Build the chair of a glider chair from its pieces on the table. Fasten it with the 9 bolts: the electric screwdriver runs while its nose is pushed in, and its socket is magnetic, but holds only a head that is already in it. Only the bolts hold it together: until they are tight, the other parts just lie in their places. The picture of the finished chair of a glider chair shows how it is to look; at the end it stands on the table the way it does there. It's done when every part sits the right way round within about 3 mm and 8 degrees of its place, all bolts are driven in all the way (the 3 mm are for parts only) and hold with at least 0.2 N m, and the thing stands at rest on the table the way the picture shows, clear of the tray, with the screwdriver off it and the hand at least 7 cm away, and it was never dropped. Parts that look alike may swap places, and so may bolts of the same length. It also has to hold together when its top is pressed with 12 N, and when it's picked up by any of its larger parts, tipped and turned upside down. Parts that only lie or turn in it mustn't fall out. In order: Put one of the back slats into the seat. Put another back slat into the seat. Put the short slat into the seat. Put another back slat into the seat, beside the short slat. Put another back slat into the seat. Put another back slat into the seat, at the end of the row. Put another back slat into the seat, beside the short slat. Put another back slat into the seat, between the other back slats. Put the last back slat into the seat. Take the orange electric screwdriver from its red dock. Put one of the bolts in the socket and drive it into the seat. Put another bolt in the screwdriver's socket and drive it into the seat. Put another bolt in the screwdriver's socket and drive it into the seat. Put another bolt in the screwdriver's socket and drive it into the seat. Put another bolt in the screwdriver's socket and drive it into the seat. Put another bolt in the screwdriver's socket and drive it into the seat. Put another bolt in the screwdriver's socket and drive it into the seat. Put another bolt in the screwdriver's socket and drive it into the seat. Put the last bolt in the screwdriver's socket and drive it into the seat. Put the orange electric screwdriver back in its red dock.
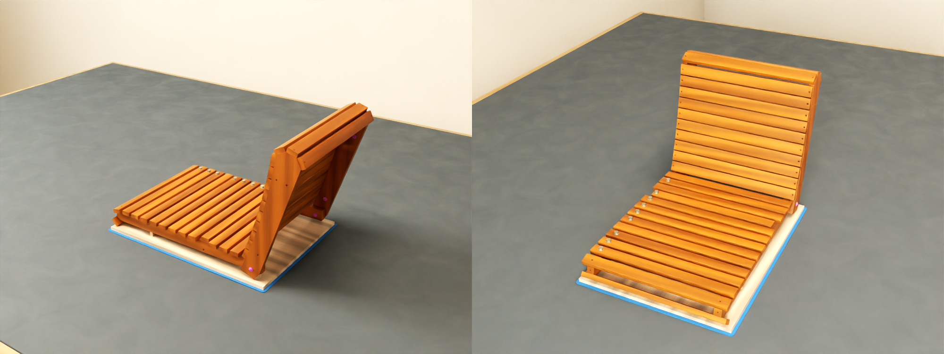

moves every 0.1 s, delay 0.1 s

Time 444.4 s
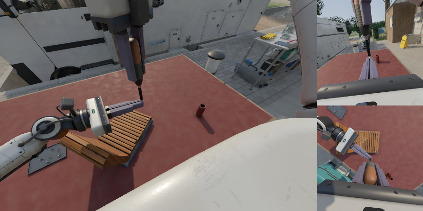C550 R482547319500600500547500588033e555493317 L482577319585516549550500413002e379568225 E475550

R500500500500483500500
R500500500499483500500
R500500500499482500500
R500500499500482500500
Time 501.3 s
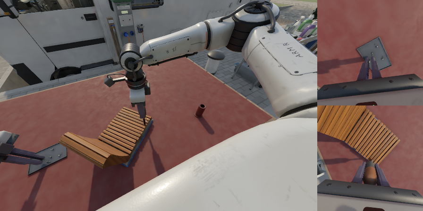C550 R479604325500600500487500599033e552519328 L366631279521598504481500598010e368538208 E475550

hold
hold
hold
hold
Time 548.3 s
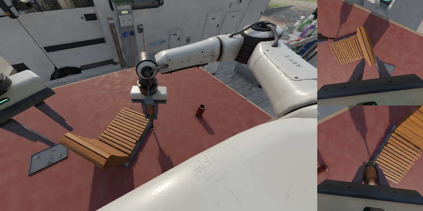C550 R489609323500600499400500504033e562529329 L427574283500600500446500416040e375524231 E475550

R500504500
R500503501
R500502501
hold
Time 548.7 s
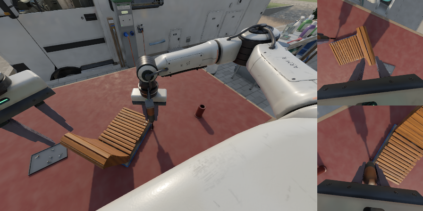C550 R489611323500600499400500504033e562530329 L427574283500600500446500416040e375524232 E475550

R501501499
R503501497
R505501496500500501500
R506500494
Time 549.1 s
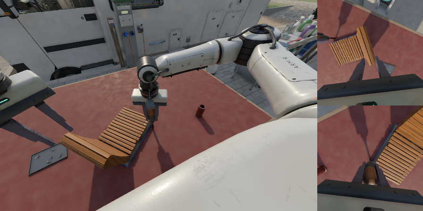C550 R490611322499600501400499504033e564530329 L427574283500600500446500416040e375524232 E475550

R506500492
R505499493
R504499493
R503499492
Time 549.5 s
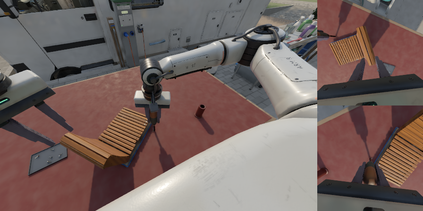C550 R492612319499600500400499504033e565530329 L427574283500600500446500416040e375524232 E475550

R503499492
R502499492
R500499491
R499499491
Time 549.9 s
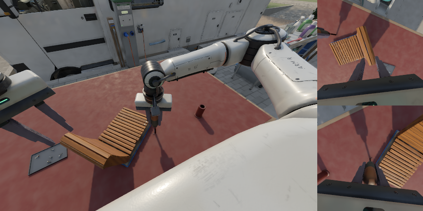C550 R493612315499600500400499504033e566530329 L427574283500600500446500416040e375524231 E475550

R499499491
R499500491
R498500490
R498500490
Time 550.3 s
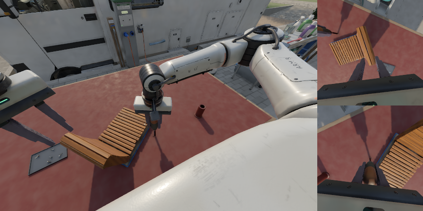C550 R492612311499600500400499504033e564530329 L427574283500600500446500416040e375524232 E475550

R498499490
R498499491
R497499492
R497499492
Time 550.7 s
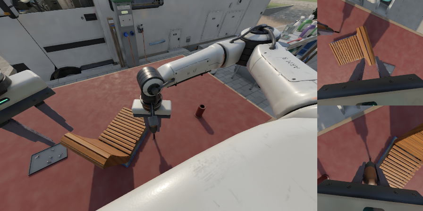C550 R491612308500600500400500504033e562531329 L427574283500600500446500416040e375524232 E475550

R497499492
R497499492e494496500
R498499491
R498499491
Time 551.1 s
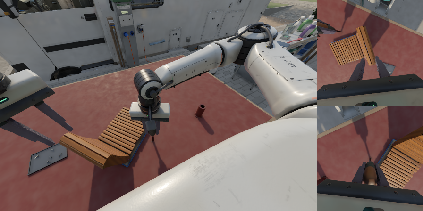C550 R490611304499600500400499504033e560529329 L427573283500600500446500416040e375524232 E475550

R498499492
R498499492
R498499492
R497499492
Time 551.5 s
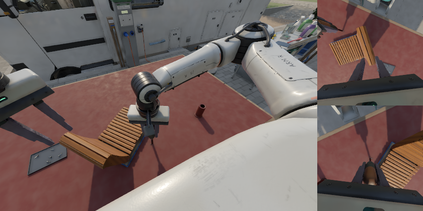C550 R489611301499600500400499504033e558529329 L427573283500600500446500416040e375524232 E475550

R497499491
R497499491
R497499492
R498499493
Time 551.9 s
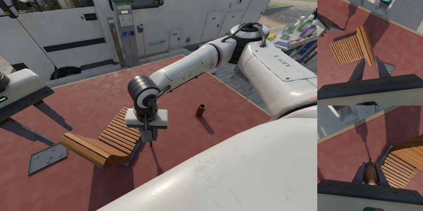C550 R488611297499600500400500504033e555529329 L427573283500600500446500416040e375524232 E475550

R498499493
R498499495
hold
R500498499
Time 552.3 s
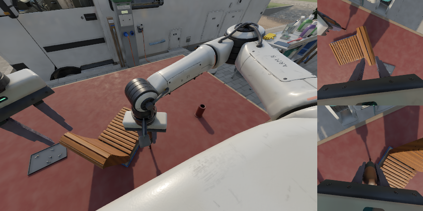C550 R487611295500600500400500504033e553529329 L427573283500600500446500416040e375524232 E475550

R500495500
R500490501
R500486502
R501483503
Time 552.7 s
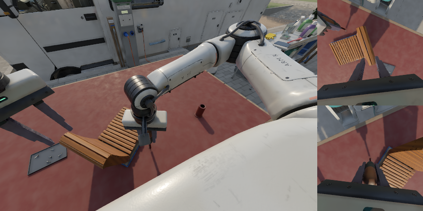C550 R487608295499600500400499504033e553528329 L427573283500600500446500416040e375524232 E475550

R501481504
R500483504
R499486502
R500492501
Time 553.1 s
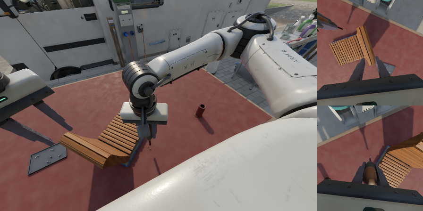C550 R487601296499600499400499504033e555525329 L427573283500600500446500416040e375524232 E475550

hold
hold
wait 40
L500500500500500500503
R500497500 L503499500
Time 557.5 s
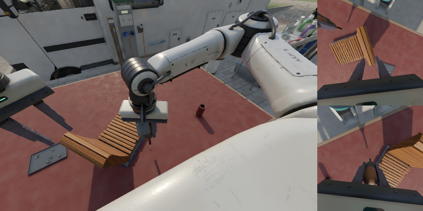C550 R488600297499600500400499504033e555524329 L427573283500600500446500416040e375524232 E475550

R500495500500501500500 L507497501500499500493
R503490503500505500500 L516498503
R507483506500510500500 L525501505500500500483
R512476512500517500500 L533508506500500501500
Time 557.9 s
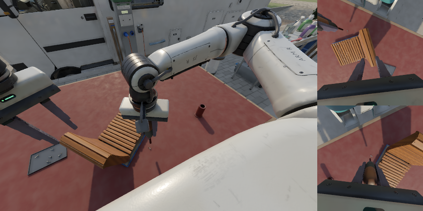C550 R489597297500600500400500509033e556523329 L432572284500600500447500415031e376523234 E475550

R517471518500524500500e526483495 L538514507501499501494
R520469522500530500500 L540519508
R522470524500532500500 L539523508501499500494
R524471526500532499500 L537528507
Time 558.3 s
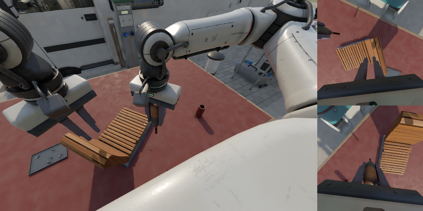C550 R497584307499600500414499551033e570517326 L450582288498600501448500415014e386525250 E475550

R526471527500532499500 L536530507500499500500
R527472526501533500500 L535532507501499500500
R527472526501533500500e527491487 L534533506501499500500
R525472527500532499500 L532534506501499500500
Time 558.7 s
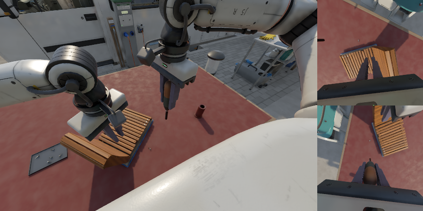C550 R509572318499600500449499586033e584513321 L465596291497600501449499414014e397531262 E475550

R524472528500532499500 L529536506501499500503
R525472528500533499500 L525539505501499500500
R526471528501533500500 L522540503
R526472528501532500500 L517541502501499501500
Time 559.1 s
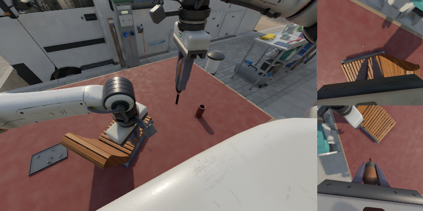C550 R519562329500600500491500600033e589512317 L475610293496600501450499413017e405537267 E475550

R526473528501532500500e510492491 L512541502501499501495
R524475525500530499500 L508536502
R520477521500526499500e503490493 L504528501
R514483516501519499500 L502517501501500500505e503506500
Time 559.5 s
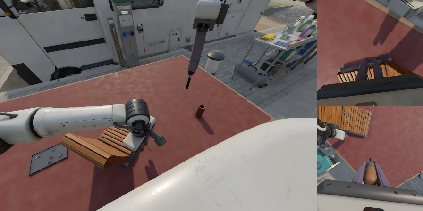C550 R530551340500600500536500593033e594509314 L480627293495600502451499413012e412547270 E475550

R509489511501511500500 L501508500
R505494505501505500500e501495496 L500503500
R502498502500502500500
hold
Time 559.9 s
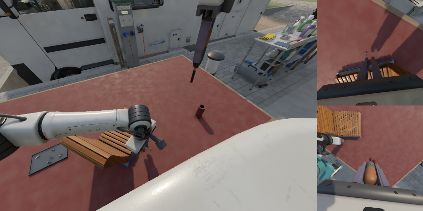C550 R533546344500600500551500586033e595506312 L481630294495600502451500413012e413549270 E475550

hold
hold
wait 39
L501502501
L503504502500501500503
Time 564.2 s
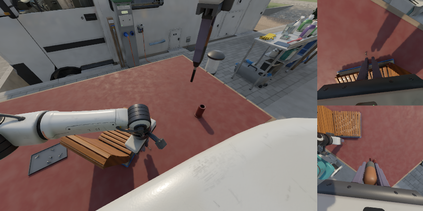C550 R533546344500600500550500586033e595506312 L481630294495600503451500413012e413549270 E475550

L505508504
L507513506500502500500
L507514505500502499496
L504511504
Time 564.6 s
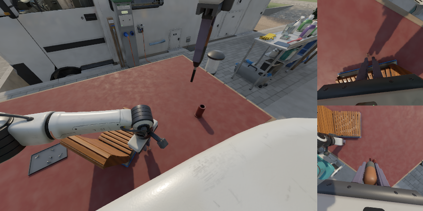C550 R533546344500600500550500586033e595506312 L483634296495600502449500414015e417551271 E475550

L501508502501501500500
L501507500500501500506
L500505499500500500500
L500503500
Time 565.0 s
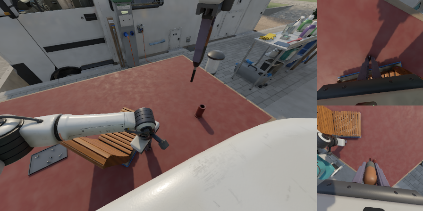C550 R533546344500600500550500586033e595506312 L484638296496600503448500414011e417553271 E475550

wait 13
L500504499500500500489
hold
hold
hold
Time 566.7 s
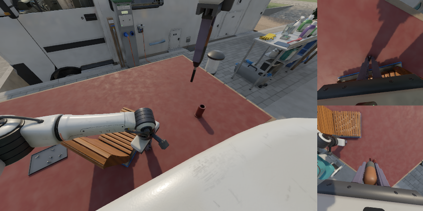C550 R533546344500600500550500586033e595506312 L484638297496600503448500414011e417553271 E475550

hold
hold
hold
hold
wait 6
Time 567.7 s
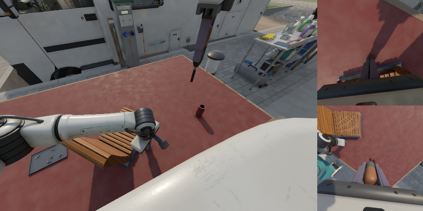C550 R533546344500600500550500586033e595506312 L484638296496600503448500414002e417553271 E475550

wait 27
R498499499 L499503500
R495499497 L499501500
R491497494 L500498500
R484495490 L500493500
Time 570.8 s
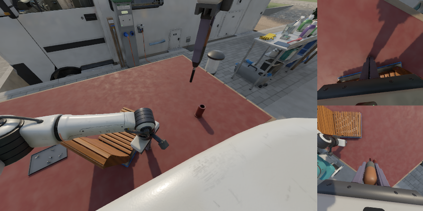C550 R532546343500600500551500586033e594505312 L484637296496600503448500414002e417553271 E475550

R478493485 L504487500502498497500
R474492482 L509483501504494493500
R472492481 L516479503505491488500
R472493480 L523475504507487483500
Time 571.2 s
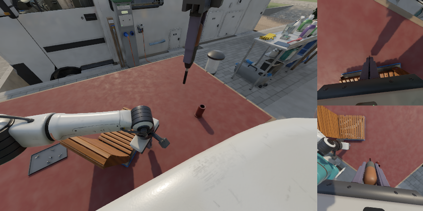C550 R522543337500600500550500586033e589502313 L487632297502600507454507412002e415551270 E475550

R472493479e482486501 L526472505508484478500
R472493479 L526469507508483475500
R471495480 L523466509507483473500
R471498480 L519464511505484472500
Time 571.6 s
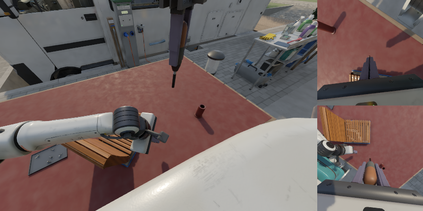C550 R510541328500600501550499586033e581497314 L498619299532592522482528406002e405553265 E475550

R473501481 L515463513504485472500
R475503482 L512461514503485471500
R479505485 L508461515501487470500
R485506490e489495500 L503461516500488470500
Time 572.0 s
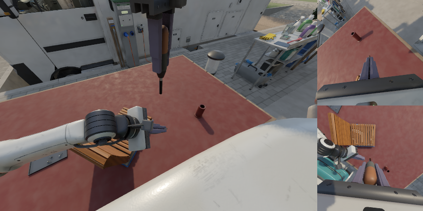C550 R498542320500600500550499586033e571493315 L504602305560571537518533407002e395561253 E475550

R491506495 L498462517499489469500
R496504498 L493465516499491469500e484515467
L487469515498493470500
L483475513498495472500
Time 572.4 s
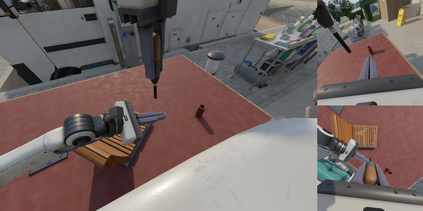C550 R495545318500600500550500586033e568492316 L502586312579539546543517411002e388569240 E475550

L483481512498496478500
L487487509499498485500
L493493505500499492500
L497498502500499497500
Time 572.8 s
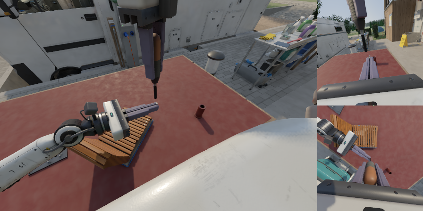C550 R495545318500600500550500586033e568492316 L496579316585517549550501413002e384572231 E475550

hold
hold
hold
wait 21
R500501499
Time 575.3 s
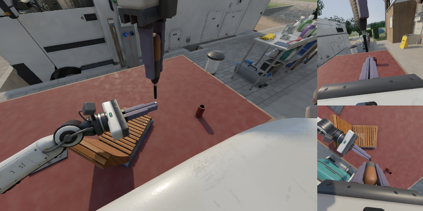C550 R495545318500600500550500586033e568492316 L495578317585516550551500414002e384573230 E475550

R501504497
R501506497
R501507497
R501507498 L500499500
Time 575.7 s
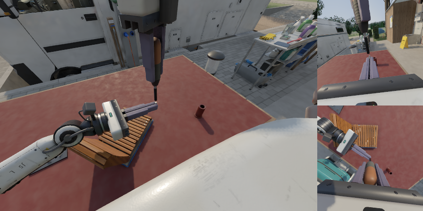C550 R495547317500600500550500586033e568493316 L495578317585516550551500414002e384573230 E475550

R501504499
R500502499
R500501499
R500501500
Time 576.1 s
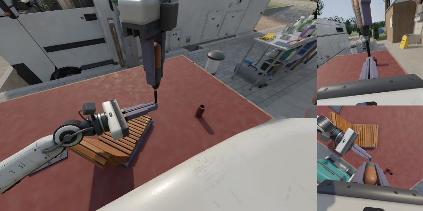C550 R495549316500600501550500586033e569494316 L495578316585516550551500414002e384573230 E475550

R500500500
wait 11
R500500500
hold
hold
R500500499
hold
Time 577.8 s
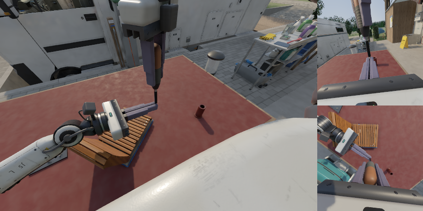C550 R495549316500600500550500586033e569494316 L495578317585516550551500414002e384573230 E475550

hold
hold
L500499500500500499500
hold
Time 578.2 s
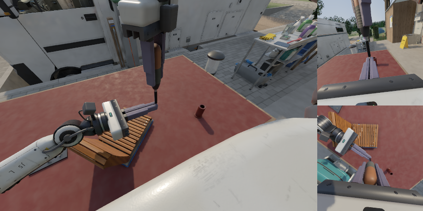C550 R495549316500600501550499586033e569494316 L495578316585516550551500414002e384573230 E475550

R500500500
hold
hold
hold
hold
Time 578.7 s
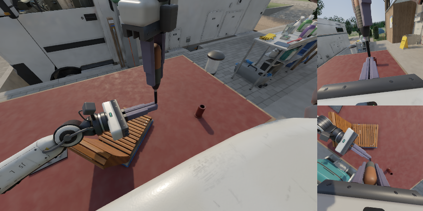C550 R495549316500600500550500586033e569494316 L495578316585516550550500414002e384573230 E475550

R500500500500495500500
R500500500500488500500
R499500500500485500500
R499500500500484500500
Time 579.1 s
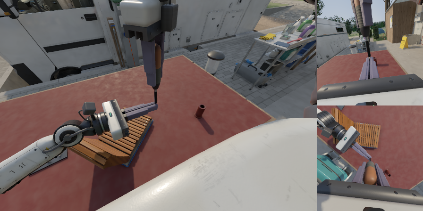C550 R495550316500600501538499593033e568495317 L495578317585516550551500414002e384573230 E475550

R499500499500484500500
R500500499500484500500
R500500499500484500500
R500500499499485500500
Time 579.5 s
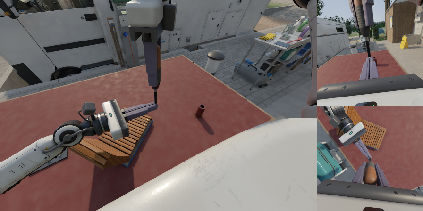C550 R495550316501600501514499599033e568497318 L495578316585516550551500414002e384573230 E475550

R500500500499485500500e501502500
R500500500500485501500
R500500499500491501500
R500500499500499500500
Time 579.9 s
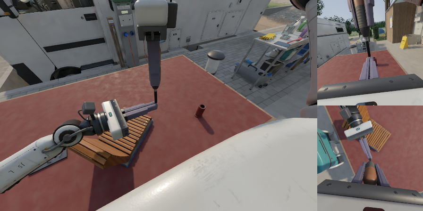C550 R495549316500600501495499600033e568497318 L495578316585516550551500414002e384573230 E475550

hold
hold
R500499500
hold
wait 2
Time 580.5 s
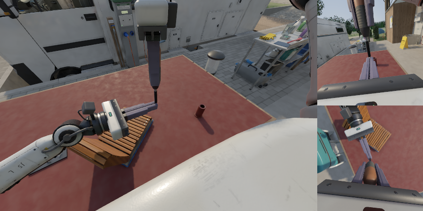C550 R495549316500600501496499600033e568497318 L495578316585515550551500414002e384573230 E475550

hold
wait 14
R500499499499501501500
hold
hold
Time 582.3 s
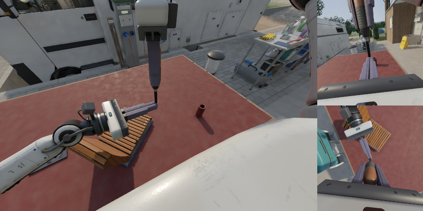C550 R495549316500600500497500600033e568497318 L495578316585515550550500414002e384573230 E475550

R499499500
hold
hold
hold
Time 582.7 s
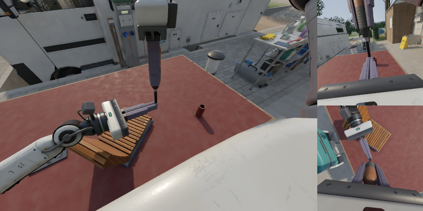C550 R495549316500600500497500600033e568497318 L495578316585515550551500414002e384573230 E475550

hold
hold
hold
hold
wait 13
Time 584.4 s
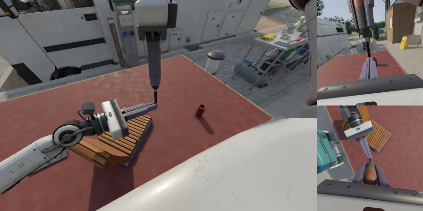C550 R495549316500600500497500600033e568497318 L495578316585515550551500414002e384573230 E475550

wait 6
L501500500500500500514
L501500500500500500508
hold
hold
hold
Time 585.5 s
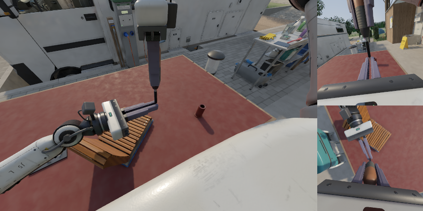C550 R495549316500600500497500600033e568497318 L495578316585515550551500414010e384573230 E475550

hold
L499500500
R500498499 L497500499
R500496499 L493499499500500502500
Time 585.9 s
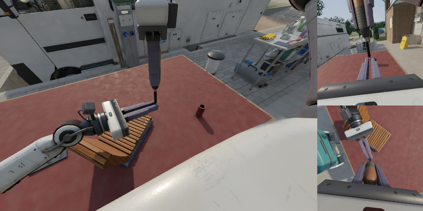C550 R495549316499600500497500600033e568497319 L495578316585515550551500414010e384573230 E475550

R500493500 L487496501500500504500
R498494500 L477496503500501507500
R496497500501499499500 L467498505499501510500
R492505500 L459503505499501513500
